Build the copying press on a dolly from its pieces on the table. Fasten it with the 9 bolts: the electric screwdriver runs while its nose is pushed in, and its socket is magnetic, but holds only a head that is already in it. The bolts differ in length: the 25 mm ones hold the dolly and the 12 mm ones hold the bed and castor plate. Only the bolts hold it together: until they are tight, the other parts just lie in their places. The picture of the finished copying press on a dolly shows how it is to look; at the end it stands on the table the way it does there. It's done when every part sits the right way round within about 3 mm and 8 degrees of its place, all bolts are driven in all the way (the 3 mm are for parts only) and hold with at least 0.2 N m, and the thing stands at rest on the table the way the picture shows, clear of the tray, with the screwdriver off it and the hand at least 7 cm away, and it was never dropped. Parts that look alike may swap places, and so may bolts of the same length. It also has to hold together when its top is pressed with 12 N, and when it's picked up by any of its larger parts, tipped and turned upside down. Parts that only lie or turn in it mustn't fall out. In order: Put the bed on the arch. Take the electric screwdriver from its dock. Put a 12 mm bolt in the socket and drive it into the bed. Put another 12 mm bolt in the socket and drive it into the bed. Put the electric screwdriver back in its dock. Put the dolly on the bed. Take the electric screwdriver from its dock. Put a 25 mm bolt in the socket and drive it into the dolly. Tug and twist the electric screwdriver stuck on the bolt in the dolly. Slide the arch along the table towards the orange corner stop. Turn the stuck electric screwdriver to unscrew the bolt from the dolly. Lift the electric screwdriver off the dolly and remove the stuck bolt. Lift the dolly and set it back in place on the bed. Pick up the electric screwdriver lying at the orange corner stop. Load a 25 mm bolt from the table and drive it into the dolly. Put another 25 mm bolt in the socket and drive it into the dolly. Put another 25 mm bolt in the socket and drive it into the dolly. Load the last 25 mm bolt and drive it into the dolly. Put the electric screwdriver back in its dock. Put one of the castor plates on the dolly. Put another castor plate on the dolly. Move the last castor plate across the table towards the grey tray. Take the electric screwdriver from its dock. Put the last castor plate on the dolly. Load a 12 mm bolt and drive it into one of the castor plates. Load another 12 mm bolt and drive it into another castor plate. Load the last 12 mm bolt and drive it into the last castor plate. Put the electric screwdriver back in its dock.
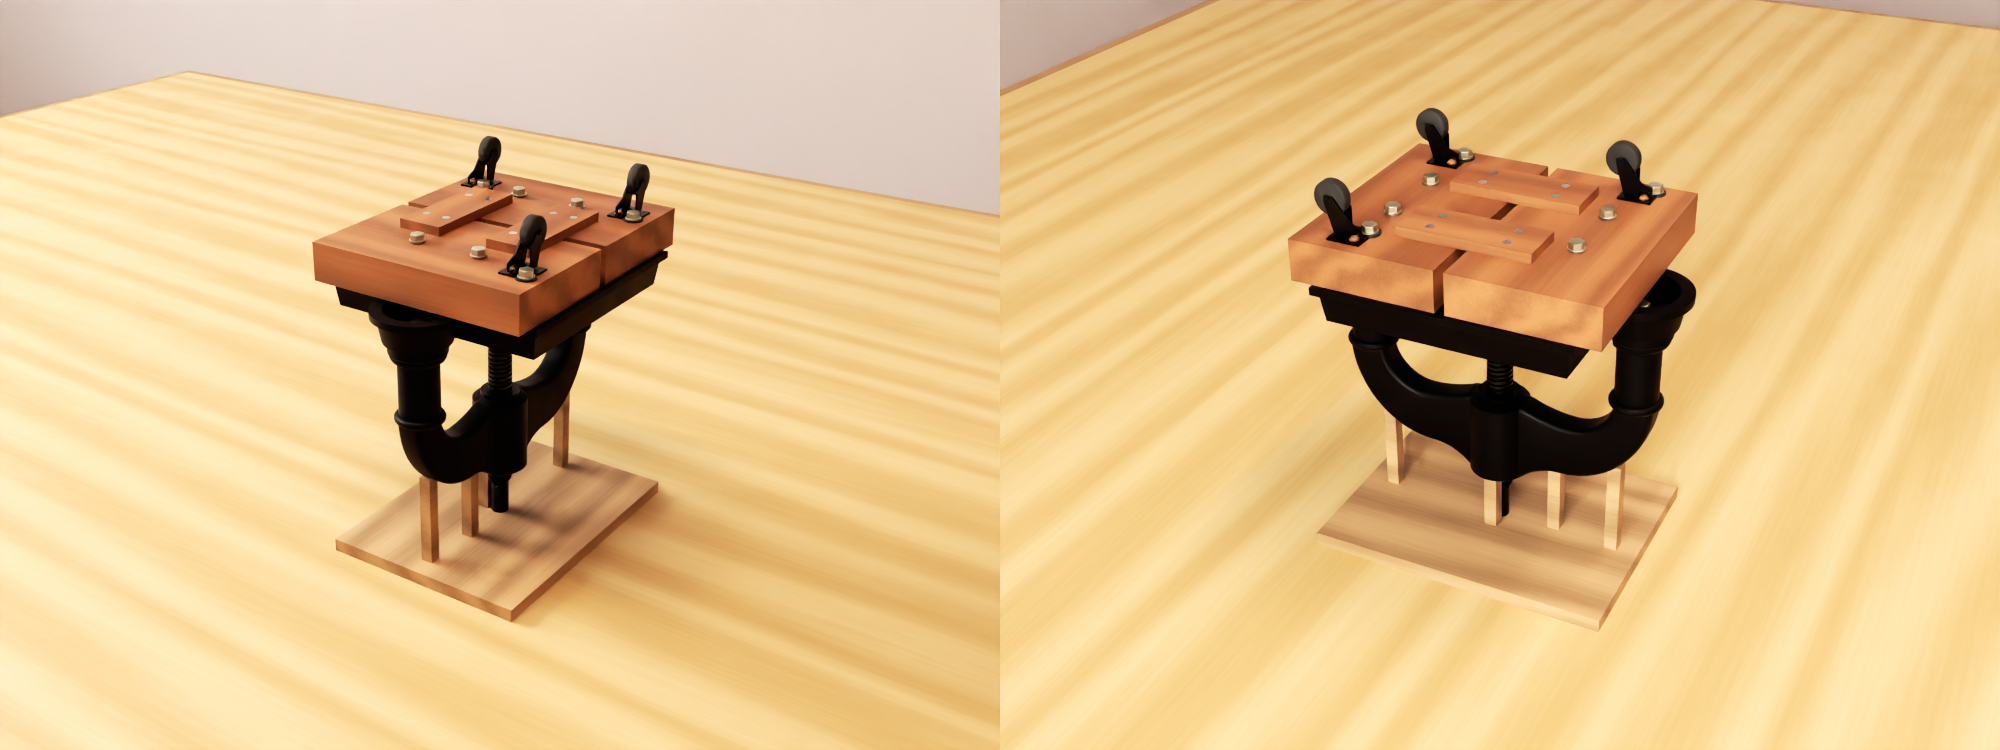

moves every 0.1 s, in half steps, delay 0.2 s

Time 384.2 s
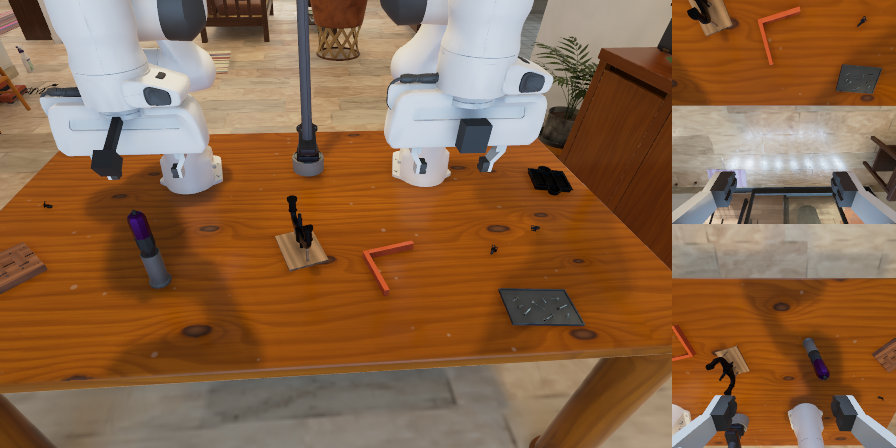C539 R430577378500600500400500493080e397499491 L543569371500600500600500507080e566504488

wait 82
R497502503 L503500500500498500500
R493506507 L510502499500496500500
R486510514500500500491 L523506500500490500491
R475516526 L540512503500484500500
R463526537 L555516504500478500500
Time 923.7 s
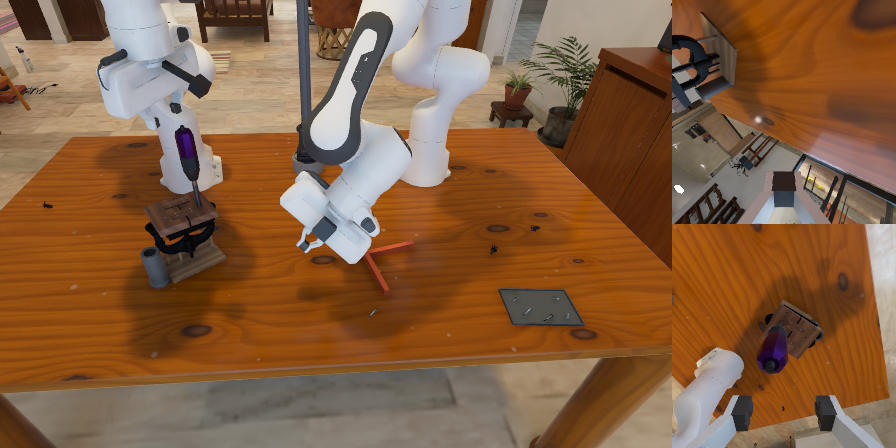C539 R424573422500600505468505405052e382501530 L483632400432568475573563474000e548513477

R507502501500464500500 L448490524506490537500
R509502503501464499500 L448490524506492537500
R509500503501464499500 L446492526507492535500
R506500503500464500500 L446492523507494535500
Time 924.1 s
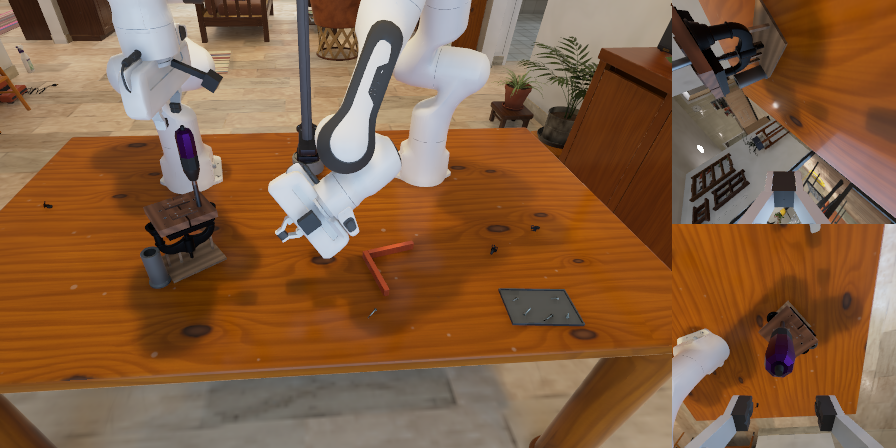C539 R425573422498600505496505400052e380501529 L471630406418550470556581482000e548513477

R506502503500464500500 L444492523506496537500
R507502501500464500500 L444492523506496537500
R507502501500464500500 L444494520507496535500
R507500501501464499500 L444492514507498535500
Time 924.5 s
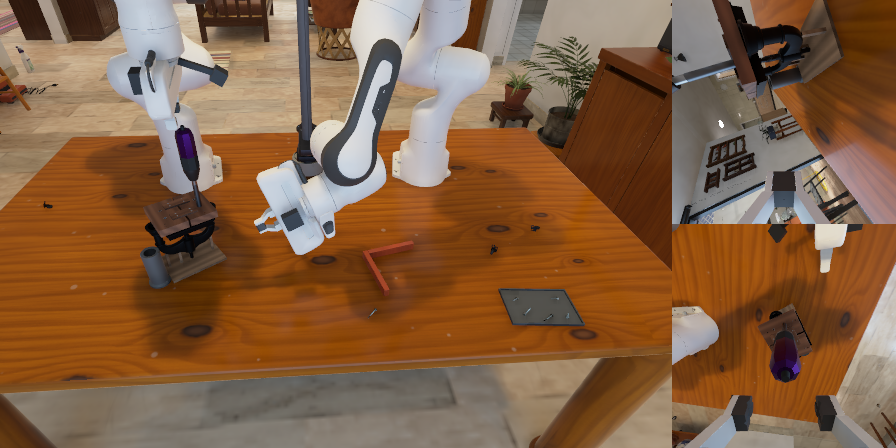C539 R427574423497600505527505404052e377501527 L457628411409525467530595489000e545517473

R507502501501466499500 L448492510507500532500
R507502501500470500500 L452496509506500528500
R504500501500476500500 L458496506506500523500
R504500501500484500500 L463498503503500514500
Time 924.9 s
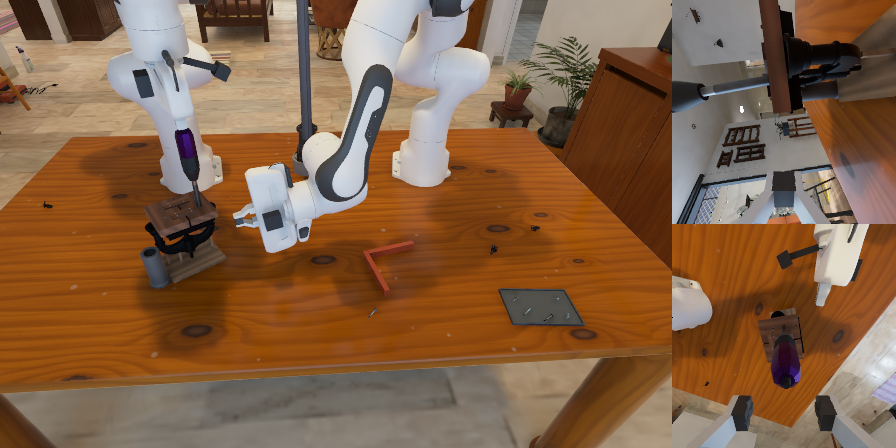C539 R428574423497600505549506413052e376501526 L447626414406507466509599494000e543522469

R503500500500492500500 L467496499500500508500
L472500500
L477500497
L482500499
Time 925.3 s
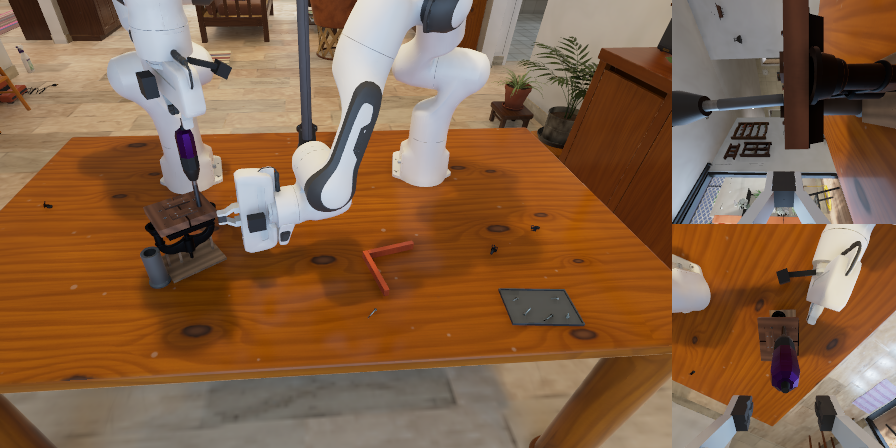C539 R429574423496600504561506421052e375501526 L438625415406496466497600496000e540526465

L484500499
L489502500
hold
hold
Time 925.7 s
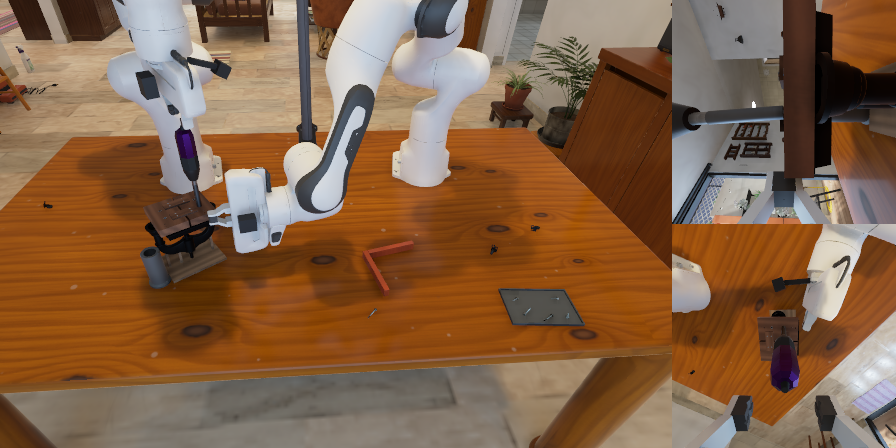C539 R429574423496600504561506421052e375501526 L434625414406496466497600496000e538528465

hold
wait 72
R500502500
R500504500500502500500 L500500500503500500500
R500510500500506500500
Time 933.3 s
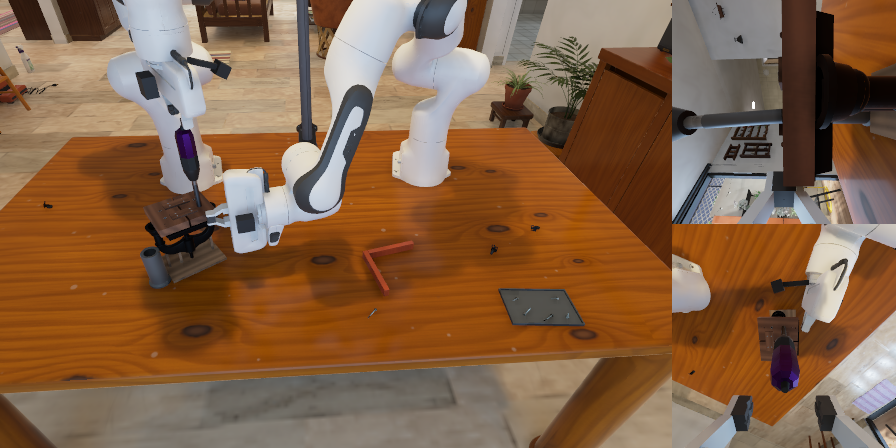C539 R429574423496600504561506421052e375501526 L433625414406496466497600496000e538528465

R500516500501508501500 L497500500504500501500
R500522500500508503500 L496500501504500501500
R501528499500508503500 L497500503506500503500
R501530499500506500500 L499500501506500503500
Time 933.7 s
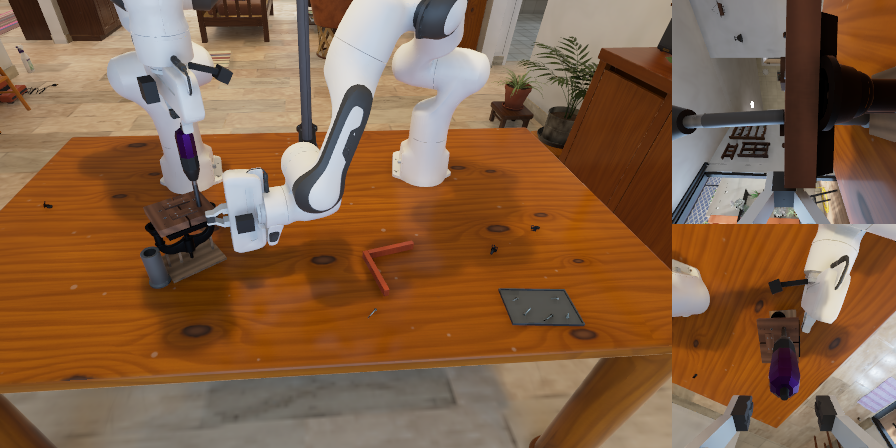C539 R429577423496600505557506418052e376501525 L433625414406496466496600499000e538528465

R500532500 L499500501506500500500
R499530501
R499526501 L497500500501500501500
R497520500 L499502501
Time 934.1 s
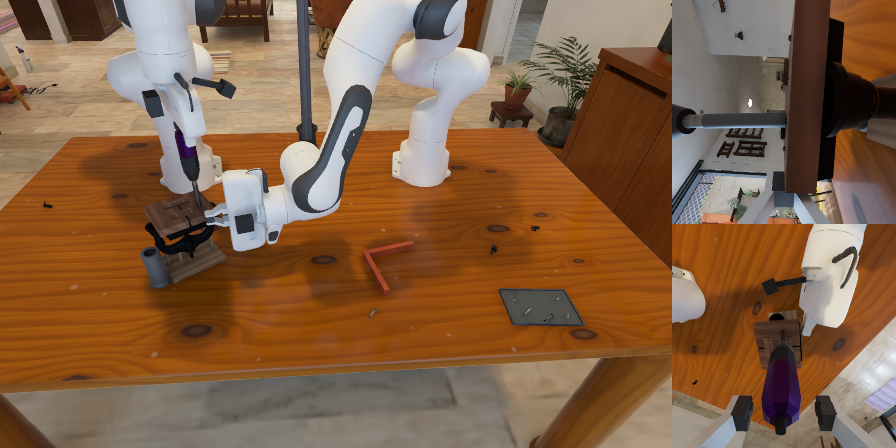C539 R429584423495600505554507416052e378500523 L433625414406497466496600503000e538528465

R496516501
R499510501
R500506503
hold
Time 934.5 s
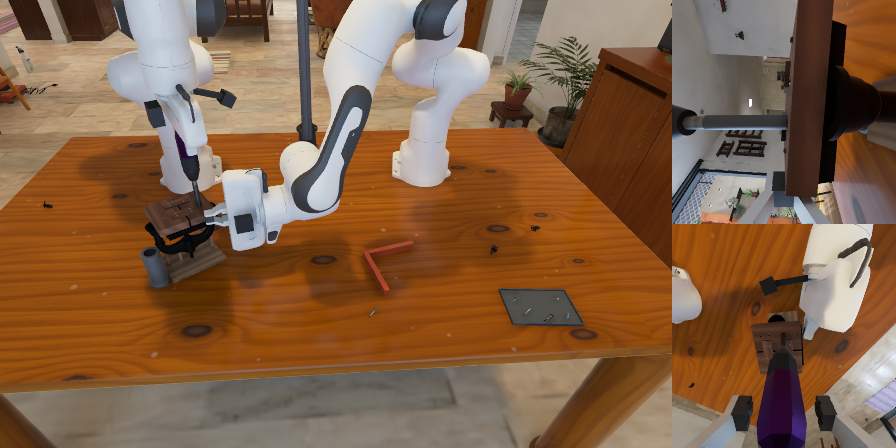C539 R429588423495600505554507416052e378500523 L433625415406496466495600503000e538529465

hold
R500500500500500500460
R500500500500500500460
R500500500500500500460
R500500500500500500460
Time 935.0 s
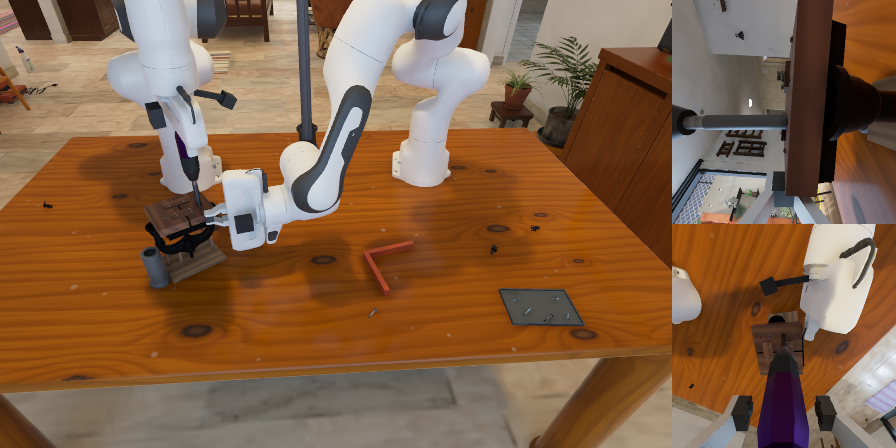C539 R429588424495600505554507416049e378500523 L433625415406496466495600503000e538529465

R500500500500500500468
hold
hold
hold
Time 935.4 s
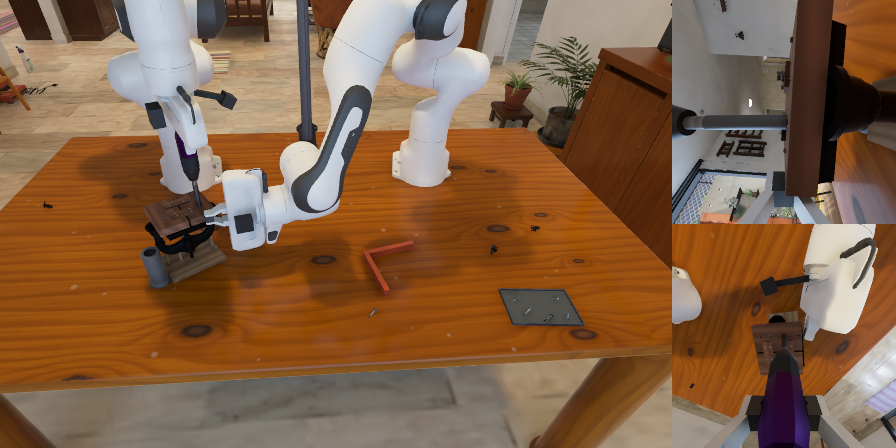C539 R429588424495600505554507416032e378500523 L433625415406496466495600503000e538529465

hold
hold
hold
hold
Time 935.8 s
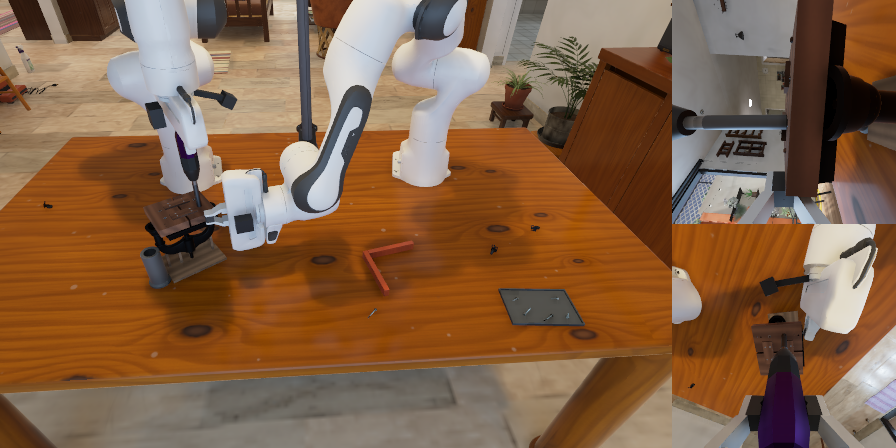C539 R429588424495600505554507416032e378500523 L433625415406496466495600503000e538529465

hold
hold
hold
hold
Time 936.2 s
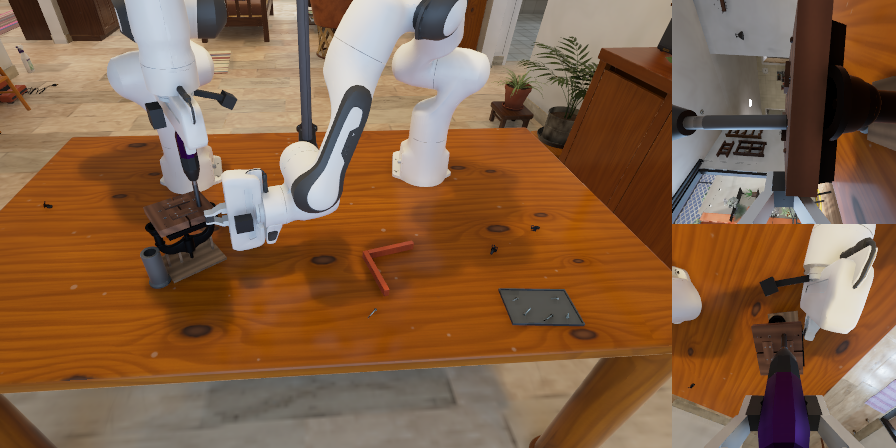C539 R429588424495600505554507416032e378500523 L433625415406496466495600503000e538529465

hold
hold
hold
hold
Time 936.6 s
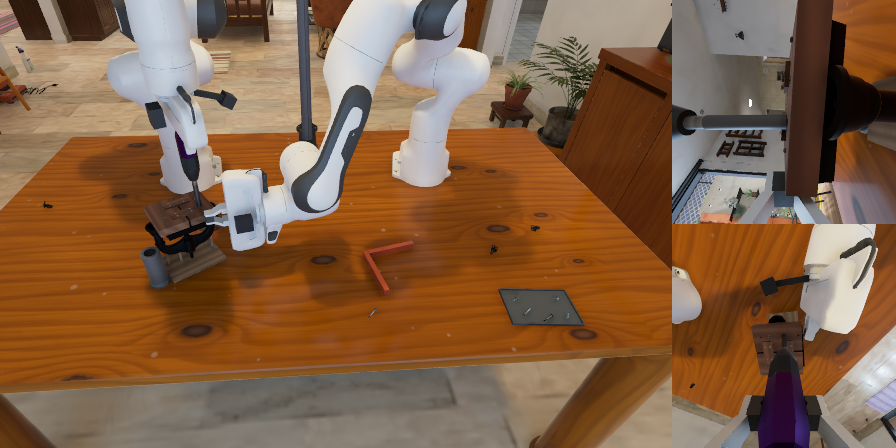C539 R429588424495600505554507416032e378500523 L433625415406496466495600503000e538529465

hold
hold
hold
hold
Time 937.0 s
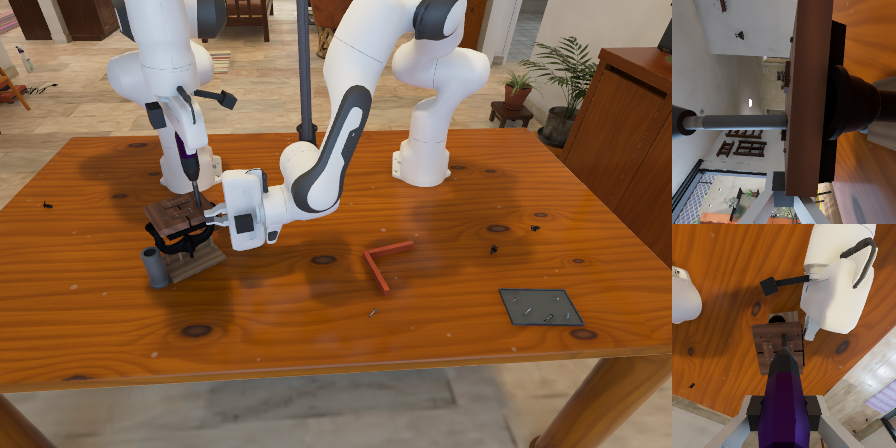C539 R429588424495600505554507416032e378500523 L433625415406496466495600503000e538529465

hold
hold
hold
hold
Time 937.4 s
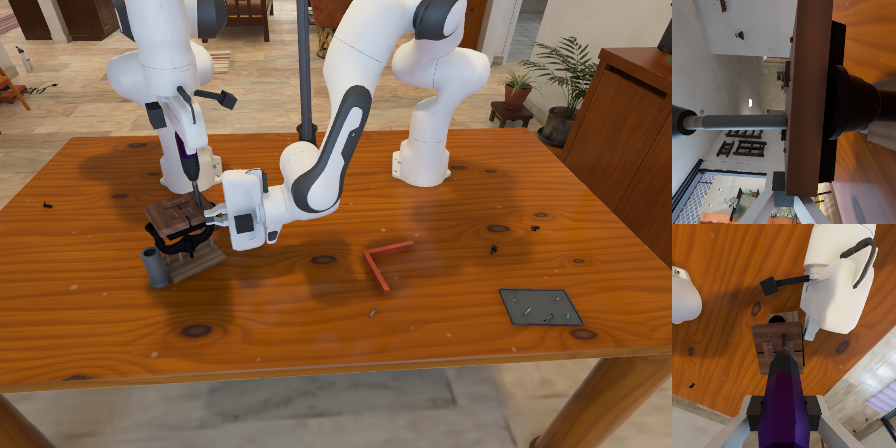C539 R429588424495600505554507416032e378500523 L433625415406496466495600503000e538529465

hold
hold
hold
hold
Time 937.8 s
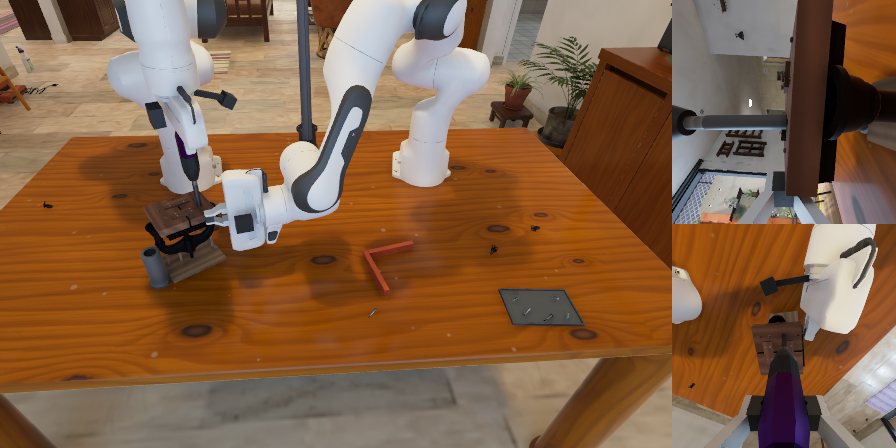C539 R429588424495600505554507416032e378500523 L433625415406496466495600503000e538529465

hold
hold
hold
hold
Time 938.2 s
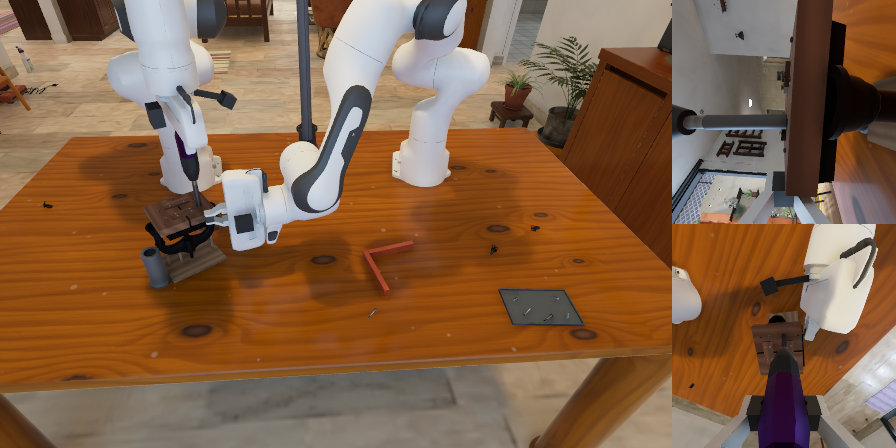C539 R429588424495600505554507416032e378500523 L433625415406496466495600503000e538529465

hold
hold
hold
hold
